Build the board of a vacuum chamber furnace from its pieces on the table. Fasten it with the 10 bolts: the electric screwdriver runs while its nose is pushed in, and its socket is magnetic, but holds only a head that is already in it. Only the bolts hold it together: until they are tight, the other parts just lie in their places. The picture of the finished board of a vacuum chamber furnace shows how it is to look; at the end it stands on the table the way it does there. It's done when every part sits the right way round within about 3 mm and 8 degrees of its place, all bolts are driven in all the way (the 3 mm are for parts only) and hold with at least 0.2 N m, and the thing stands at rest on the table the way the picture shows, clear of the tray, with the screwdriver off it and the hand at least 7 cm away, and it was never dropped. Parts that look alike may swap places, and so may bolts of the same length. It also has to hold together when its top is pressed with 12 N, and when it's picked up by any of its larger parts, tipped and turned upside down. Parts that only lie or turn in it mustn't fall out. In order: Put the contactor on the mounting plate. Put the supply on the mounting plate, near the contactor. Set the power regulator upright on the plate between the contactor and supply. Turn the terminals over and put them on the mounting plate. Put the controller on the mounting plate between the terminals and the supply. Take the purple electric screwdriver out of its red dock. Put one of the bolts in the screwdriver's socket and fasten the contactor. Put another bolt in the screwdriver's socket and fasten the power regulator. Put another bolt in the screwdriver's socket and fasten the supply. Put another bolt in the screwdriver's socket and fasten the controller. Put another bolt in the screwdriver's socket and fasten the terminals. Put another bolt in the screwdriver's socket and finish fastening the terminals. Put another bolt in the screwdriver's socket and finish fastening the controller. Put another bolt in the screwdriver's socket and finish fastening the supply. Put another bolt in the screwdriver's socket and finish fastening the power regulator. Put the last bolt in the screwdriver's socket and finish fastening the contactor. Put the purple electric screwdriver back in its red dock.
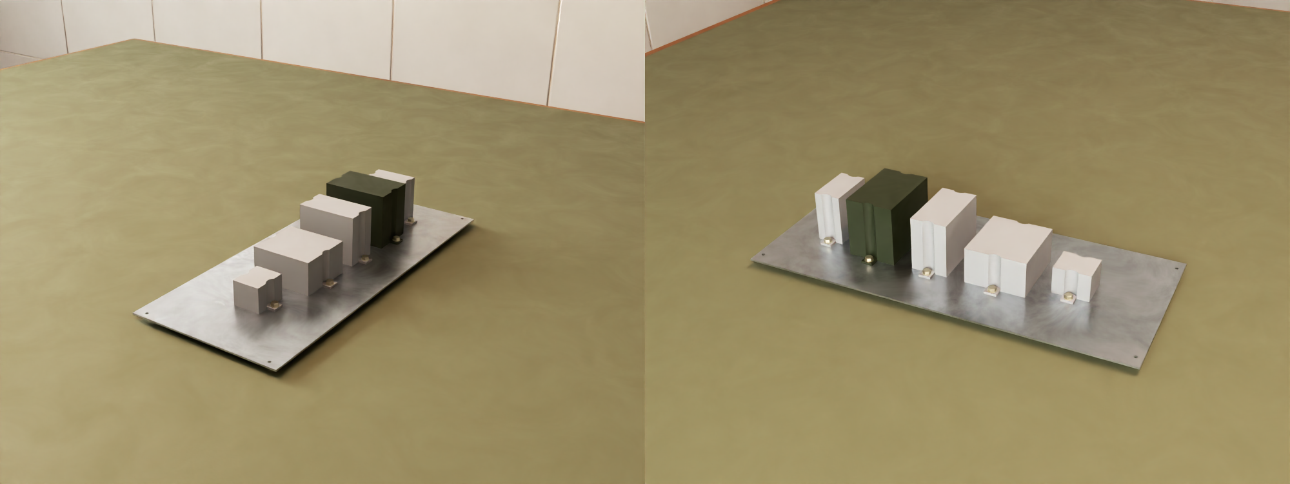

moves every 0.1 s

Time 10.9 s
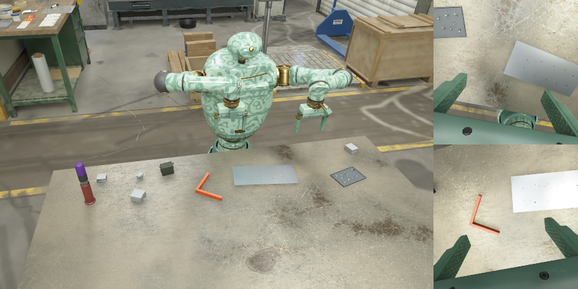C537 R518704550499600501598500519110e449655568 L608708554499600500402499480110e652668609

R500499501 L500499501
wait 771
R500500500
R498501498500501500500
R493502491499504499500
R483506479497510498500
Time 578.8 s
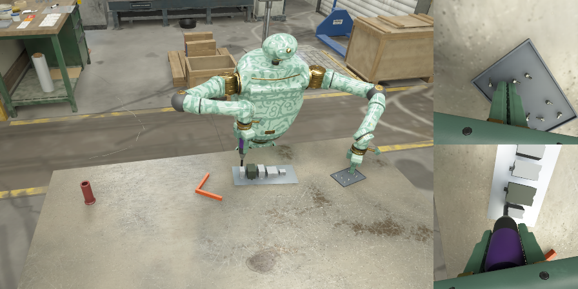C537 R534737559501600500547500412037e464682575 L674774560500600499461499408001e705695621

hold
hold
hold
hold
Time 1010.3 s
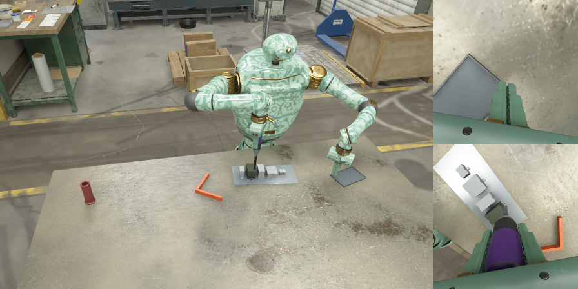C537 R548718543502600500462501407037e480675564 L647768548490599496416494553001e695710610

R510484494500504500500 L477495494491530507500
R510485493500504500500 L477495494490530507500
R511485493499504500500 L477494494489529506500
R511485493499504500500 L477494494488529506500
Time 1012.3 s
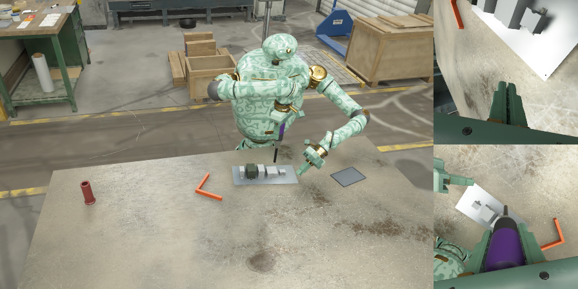C537 R568697530501600500441500419037e505660560 L595756536432563464565576510001e687720606

R499504500 L479493496474518498500
R499504501 L478493496473518497500
R499504501 L478493494472516497500
R499504501 L479493493471515497500
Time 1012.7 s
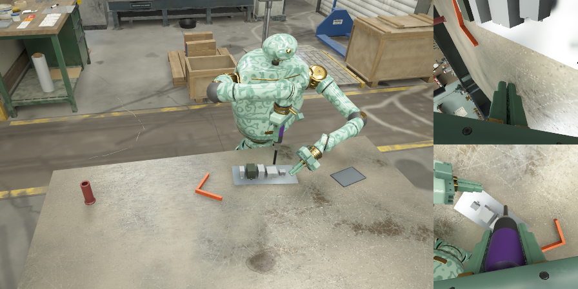C537 R567699529501600499441500419037e504662560 L586754534424551459565568464001e683723604

R500504501 L479493494471515497500
R500504501 L478494495471514497500
R500504501 L477494495470512497500
R500504501 L476492495469511496500
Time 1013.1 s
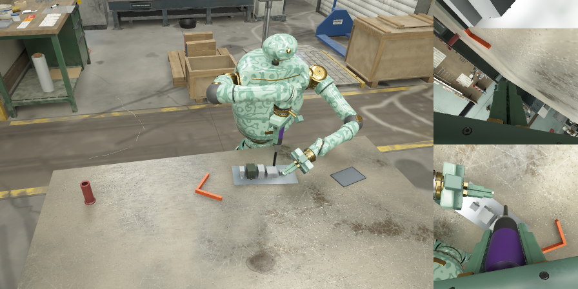C537 R567702529501600500441500419037e504663559 L577751531418536456556541428001e678726602

R501504501 L477492495470510496500
R501505501 L478493495471509496500
R500504501 L482494496475507496500
R499502501 L487495497481504497500
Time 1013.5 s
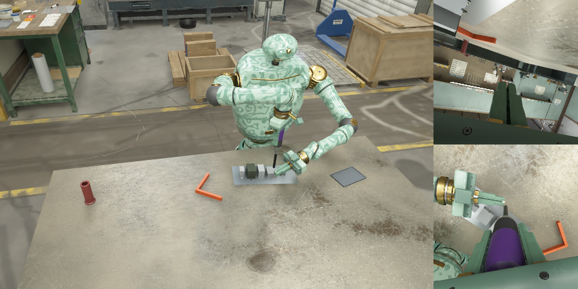C537 R568704529501600499441500419037e503665559 L569749528414524455548507413001e672730600

L493496499489502499500
L497498501495501500500
hold
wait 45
R501500500500499500500
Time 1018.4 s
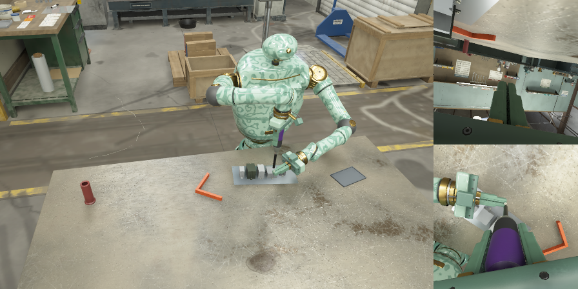C537 R568704530501600500441500419037e503665559 L567748528414521454547500412001e670732601

R501502500
R502504499500498500500
R502504499
R502504499500498500500
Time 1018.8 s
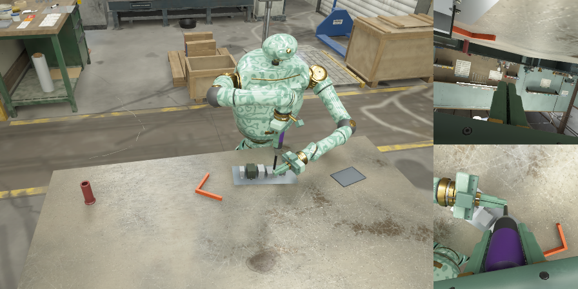C537 R568706529501600500443500418037e504666558 L567748528414521454547500412001e670732601

R500504499
R500502500
R500500501
R501498501499498500500 L500498501
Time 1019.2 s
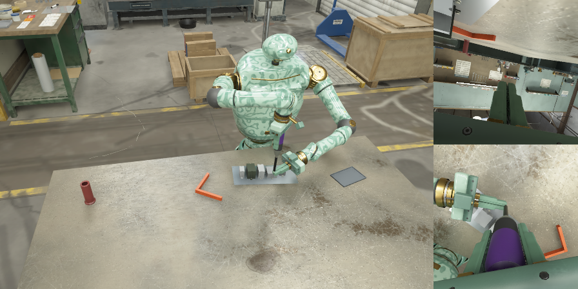C537 R568708528501600500444500417037e504667558 L567748528414521454547500412001e670732601

R501498500500496500500
R500498501500500499500
R500499504500507499500
R499499503499504500500
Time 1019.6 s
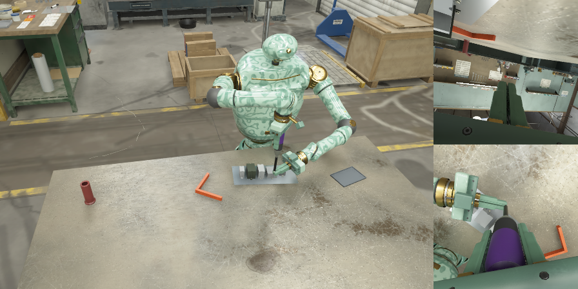C537 R569708529501600500442500418037e504667558 L567748528414521454547500412001e671731600

R498499501500495500500
R499499499500497499500
R502499499500505500500
R502498501500503501500
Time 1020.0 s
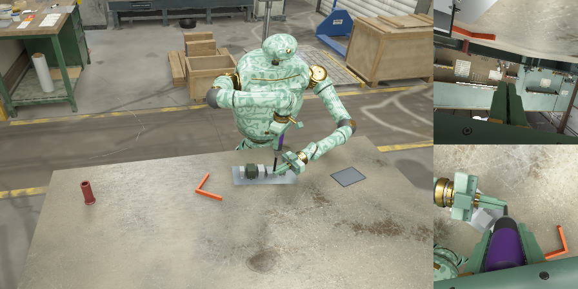C537 R568708528501600500442501418037e504667558 L567748528414521454547500412001e671731600

R500497504499494500500
R498498503499497499500
R498497499500506499500
R500498498501501500500 L500500500
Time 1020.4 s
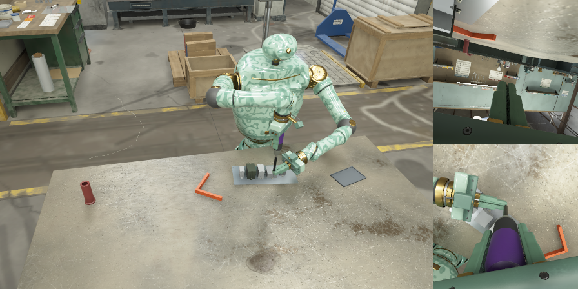C537 R568708529501600499442500418037e503667558 L567748528414521454547500412001e671731600

R501498501500490500500
R500498502499497500500
R499498502500513500500
R500499501500511500500
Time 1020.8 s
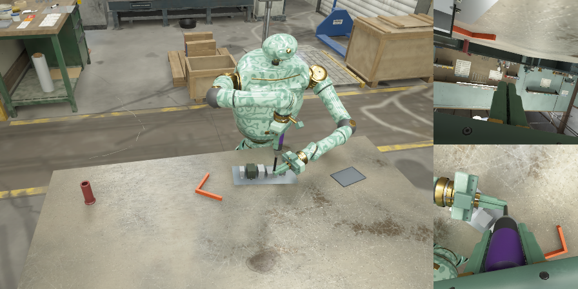C537 R568708529501600499441500419037e503667558 L567748528414521454547500412001e670732601

R500499500500498500500
R500499501500493500500
R500499501
hold
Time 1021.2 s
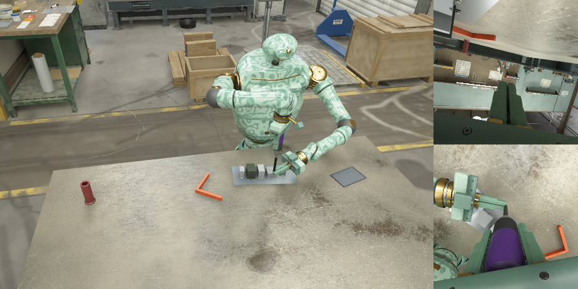C537 R568708529501600500443500418037e503667558 L567748528414521454547500412001e670731600

hold
hold
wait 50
L500499501500500500514
L500499501500500500507
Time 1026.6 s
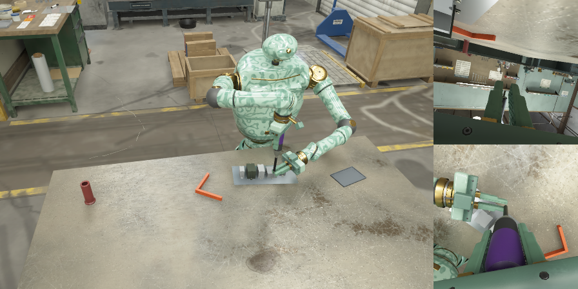C537 R568708529501600500444500417037e504667558 L567748528414521454547500412010e670731600

L500499501500500500530
R499496501 L502499502
R498493501 L506499503
R491493504500498500500 L515495506500500499500
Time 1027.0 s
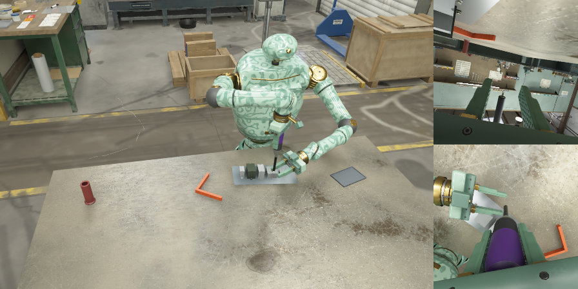C537 R568707529501600500444500417037e503667558 L569748529414521454547501412040e672731601

R483496508500497500500 L524491510501500497500e524485507
R472503514500495500500e469508505 L533485512503500495500
R463511520500494500500 L537481513504500492500e535469509
R457517523500493500500 L543477513505500490500
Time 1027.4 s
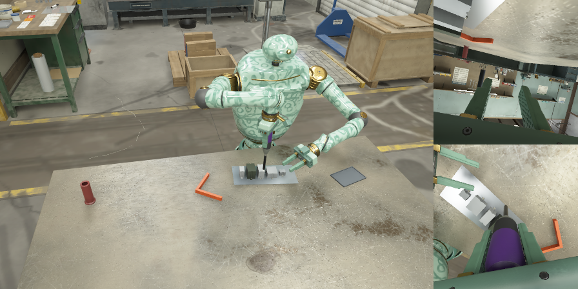C537 R555711535501600499450500413037e491669560 L584742533416531455548500412040e684723604

R455516525500492500500 L545472514506501489500
R457518524501492501500 L546475515507501489500
R461518520501493501500 L547475513506501489500
R470521515501495500500 L547475513506500489500
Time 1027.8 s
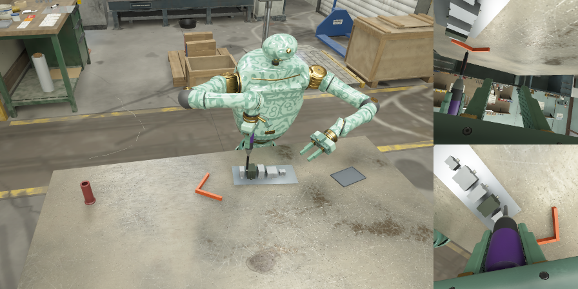C537 R538719544502600499460500408037e473674569 L604731538422547458547500412040e697708611

R481524511501497500500 L546474514506500489500
R491525506 L545474513506501489500
R496525503500499500500 L546473513506501489500
R499519502 L547474514506501489500
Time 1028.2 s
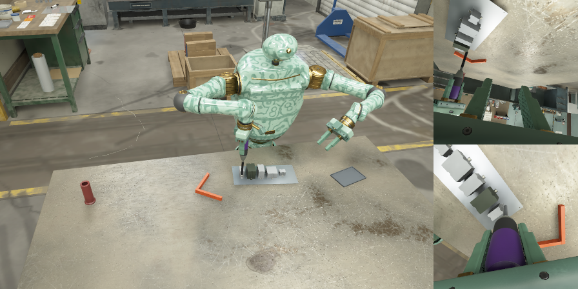C537 R534729546502600500462500408037e467680572 L621722543430560462547499412040e705696620

R500510502 L547474515506500489500
R501504501 L547474515507500489500
L546473514507501489500
L538478512505501491500
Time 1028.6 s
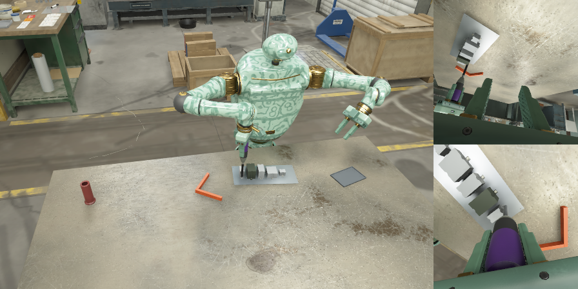C537 R534732546502600499462500407037e467682572 L643710550441574468547500412040e709687627

R500498501 L527485508503500493500e502485508
L514492505502500496500
L506496502
hold
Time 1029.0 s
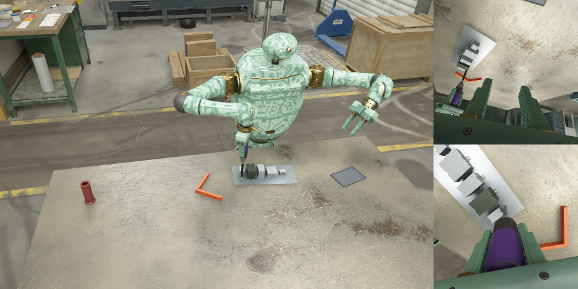C537 R534732546502600500462500407037e467682572 L648707551445578470547499412040e709683630

hold
hold
hold
hold
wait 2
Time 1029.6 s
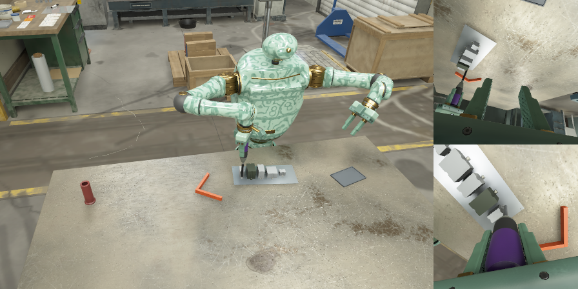C537 R534732546502600499462500407037e467682572 L648707551445578470547499412040e709683630

hold
hold
hold
hold
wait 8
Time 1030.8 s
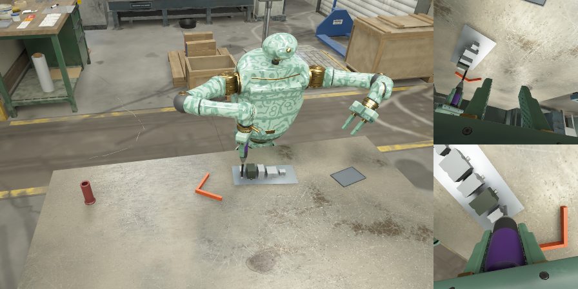C537 R534732546502600499462500407037e467682572 L648707551445578470547499412040e709683630

hold
hold
hold
hold
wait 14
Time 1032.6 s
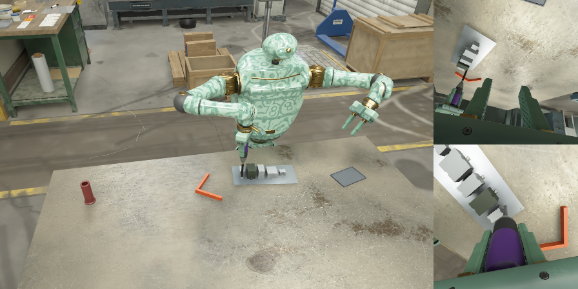C537 R534732546502600499462500407037e467682572 L648707551445578470547499412040e709683630

hold
hold
hold
hold
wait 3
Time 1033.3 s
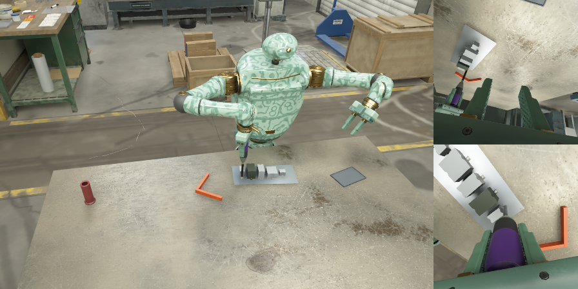C537 R534732546502600499462500407037e467682572 L648707551445578470547499412040e709683630

hold
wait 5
R501499503
R501499505
R502500506500501501500
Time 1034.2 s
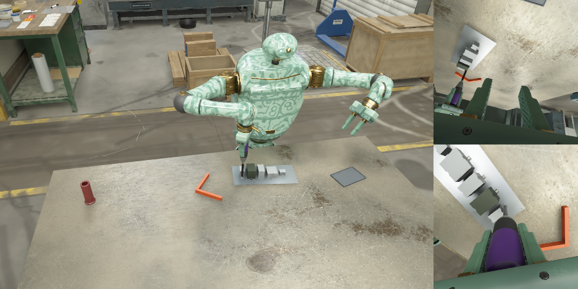C537 R535732547502600499462500407037e467682572 L648707551445578470547499412040e709683630

R501501505
R501502504
R501501503
R500501503
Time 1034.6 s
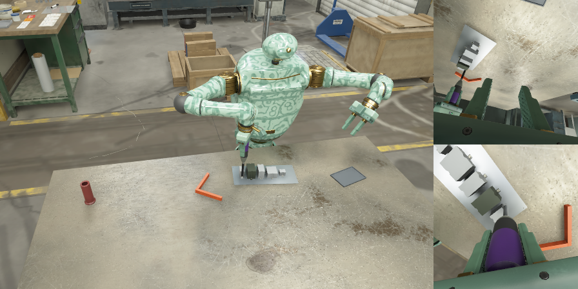C537 R535733548501600499461499408037e467682572 L648707551445578470547499412040e709683630

R500502502
hold
R500500500
R500499499
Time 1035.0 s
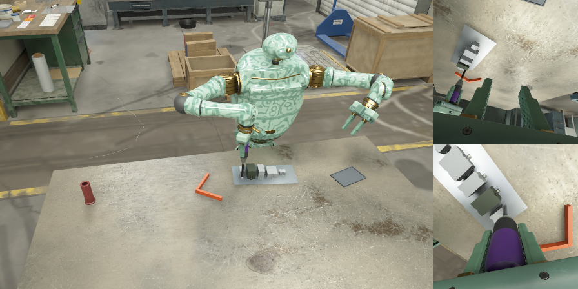C537 R535734548501600499461499408037e467683572 L648707551445578470547499412040e709683630

R500499498
R500499499
R500499501
hold
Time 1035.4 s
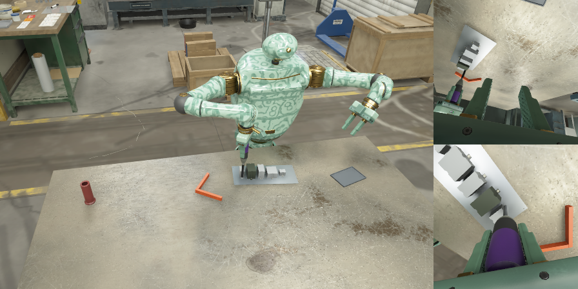C537 R535735548501600500461500408037e467683572 L648707551445578470547499412040e709683630

hold
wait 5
R500499501
R499501501
R500502501
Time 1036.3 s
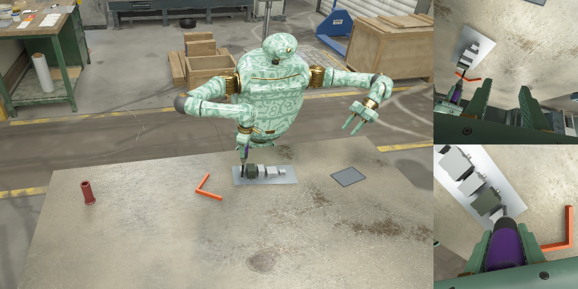C537 R535735548501600500461500408037e467683572 L648707551445578470547499412040e709683630

R500503501
R500503500
hold
R500503500
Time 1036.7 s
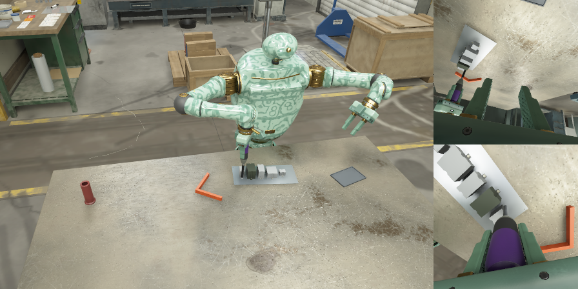C537 R535736548501600500461500408037e467683572 L649707551445578470547499412040e709683630

hold
R499502501
R498502501
R499503501
